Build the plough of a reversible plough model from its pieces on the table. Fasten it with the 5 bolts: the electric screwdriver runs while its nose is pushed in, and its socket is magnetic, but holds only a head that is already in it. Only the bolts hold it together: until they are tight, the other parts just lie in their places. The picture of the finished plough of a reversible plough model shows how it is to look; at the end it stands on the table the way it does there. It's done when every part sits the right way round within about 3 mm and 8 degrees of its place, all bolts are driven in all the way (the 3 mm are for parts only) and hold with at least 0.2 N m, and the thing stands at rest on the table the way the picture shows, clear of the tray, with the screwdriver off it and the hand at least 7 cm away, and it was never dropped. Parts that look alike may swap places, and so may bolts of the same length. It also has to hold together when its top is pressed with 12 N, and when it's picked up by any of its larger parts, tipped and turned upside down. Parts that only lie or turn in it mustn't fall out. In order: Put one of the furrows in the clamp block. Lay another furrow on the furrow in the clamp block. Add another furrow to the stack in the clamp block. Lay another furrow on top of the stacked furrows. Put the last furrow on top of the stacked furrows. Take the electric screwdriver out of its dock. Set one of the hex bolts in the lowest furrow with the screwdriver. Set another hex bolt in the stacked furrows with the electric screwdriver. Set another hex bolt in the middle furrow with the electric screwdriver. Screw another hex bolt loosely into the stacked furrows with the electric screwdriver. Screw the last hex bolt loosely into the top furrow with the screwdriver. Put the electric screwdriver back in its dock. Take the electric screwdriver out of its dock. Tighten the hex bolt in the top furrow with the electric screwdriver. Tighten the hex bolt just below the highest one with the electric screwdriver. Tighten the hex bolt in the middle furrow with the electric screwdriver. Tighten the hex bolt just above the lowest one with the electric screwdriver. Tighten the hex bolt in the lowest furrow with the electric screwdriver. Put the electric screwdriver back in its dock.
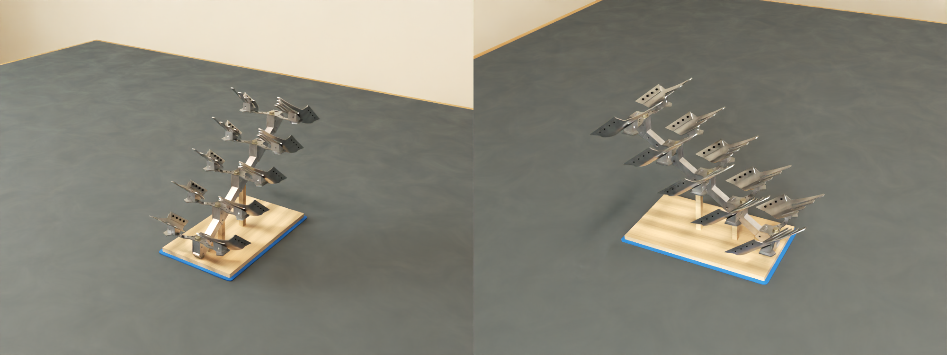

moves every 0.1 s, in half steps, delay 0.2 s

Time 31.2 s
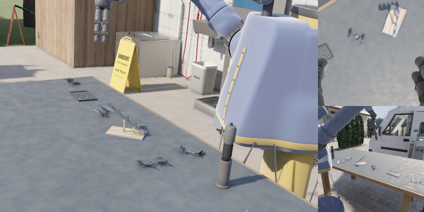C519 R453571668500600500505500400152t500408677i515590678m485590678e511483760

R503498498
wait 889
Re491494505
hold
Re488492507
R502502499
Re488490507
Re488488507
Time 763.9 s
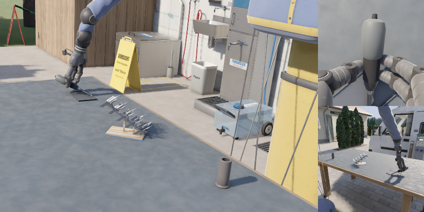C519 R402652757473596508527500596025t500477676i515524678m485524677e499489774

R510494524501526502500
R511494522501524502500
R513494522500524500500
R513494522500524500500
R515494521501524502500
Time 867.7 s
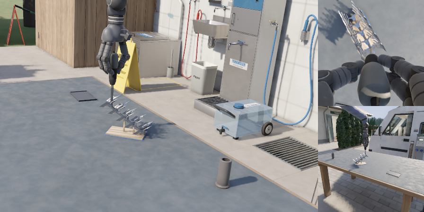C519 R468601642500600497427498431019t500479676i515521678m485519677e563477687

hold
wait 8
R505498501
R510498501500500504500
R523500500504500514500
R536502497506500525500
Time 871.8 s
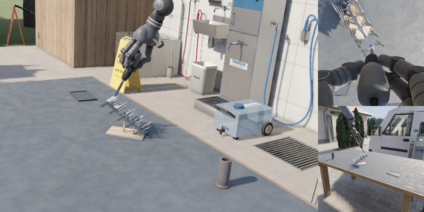C519 R485595640460591506433475430019t500478676i515521677m485519678e572471720

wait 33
Rm500485494
hold
hold
hold
Ri500483494
hold
hold
hold
hold
hold
hold
hold
hold
hold
hold
hold
R497492499499500494500
R488488500497502483500
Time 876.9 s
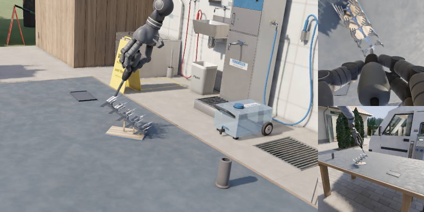C519 R485595640460591506433475430019t500478676i515521678m485519678e572471720

R478486502496504470500
R467486504495504456500e469496414
R467502504494506455500
R472522500495504465500e471524389
R487532501498502480500
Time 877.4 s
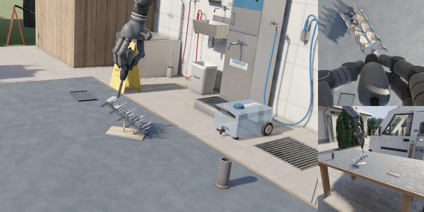C519 R479595640489599501426493433019t500479676i515521678m485519678e567470705

R498526501499502494500
R505514504
R505500501500500500500
R504494500
hold
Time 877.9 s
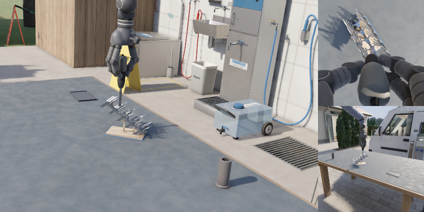C519 R477602641499600500425499434019t500479676i515521678m485519678e565475695

hold
hold
hold
hold
hold
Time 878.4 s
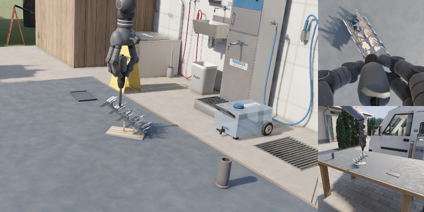C519 R477602640499600500425499434019t500479676i515521678m485519678e564475695

hold
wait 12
R504496500
R503500498
R503504498
R503504498
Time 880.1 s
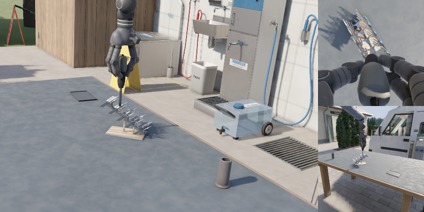C519 R477603641499600500425499434019t500479676i515521678m485519678e564475695

R503500498
R503498498
hold
R503496498
hold
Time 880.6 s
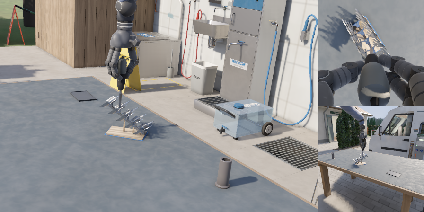C519 R477605640499600500425499434019t500479676i515521678m485519678e564476694

hold
hold
hold
hold
hold
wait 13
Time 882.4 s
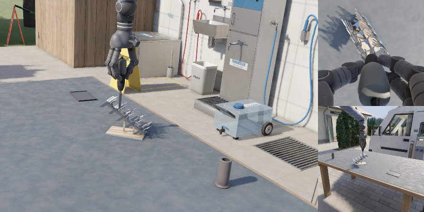C519 R476605640499600500425499434019t500479676i515521678m485519678e564476694

hold
hold
R504496500
R504498500
R504500500
R504502500
R504504500
hold
R503504501
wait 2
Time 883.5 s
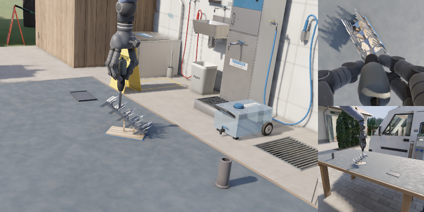C519 R476606640499600500425499434019t500479676i515521678m485519678e564477693

R505502501
hold
hold
hold
R504502500
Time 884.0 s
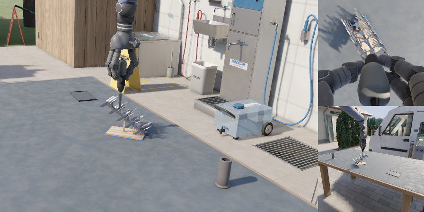C519 R477606640499600500425499434019t500479676i515521678m485519678e564477693

hold
R504502500
hold
hold
R505504501
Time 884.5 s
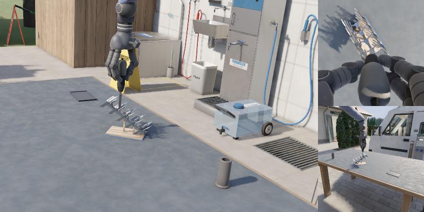C519 R477606640499600500425499434019t500479676i515521678m485519678e564477693

hold
R503502501
R503502501
hold
Rm500484494
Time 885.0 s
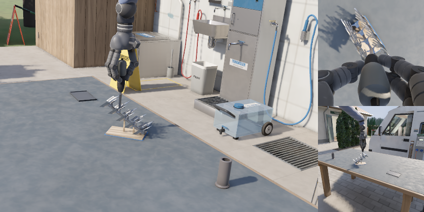C519 R476607640499600500425499434019t500479676i515521678m485520678e564478693

hold
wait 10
R504500500
R507498500502500503500
R520500498503500512500
R535502495505500523500
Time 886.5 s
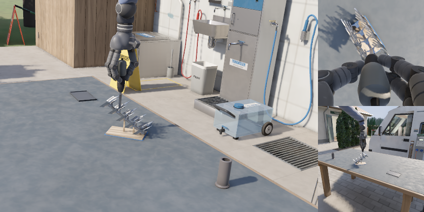C519 R477606640499600500425499434019t500479676i515521678m485519678e564477694

R544504495506500529500e517494562
R545506494505500532500
R543508490505502532500
R541512491505502527500
R535512493503500524500
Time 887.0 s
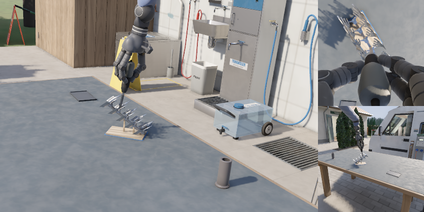C519 R484607639475597505427485434019t500479676i515521678m485520678e569475710

R530510496503500521500
hold
R507500500t500521491
R504496502
R505492501
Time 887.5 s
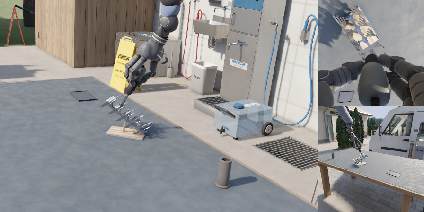C519 R491609637459591508430475433019t500478676i515521678m485519677e570476715

R507486500
R511476498
R514470496e501488502
R516468495
R514470496
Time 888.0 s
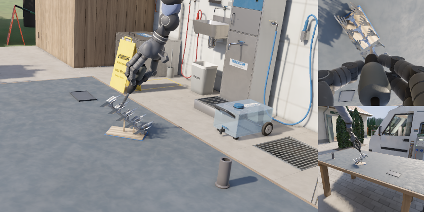C519 R492606637459591508430475433019t500478676i515521678m485519678e571474716

R511474498
R507484500
hold
hold
hold
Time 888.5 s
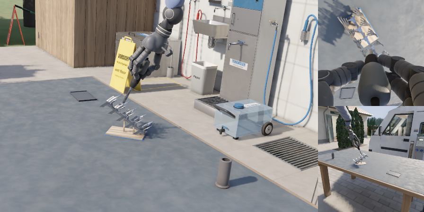C519 R494601637459591508430475433019t500478676i515521678m485519678e571472718

hold
hold
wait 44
Rm500485495
hold
hold
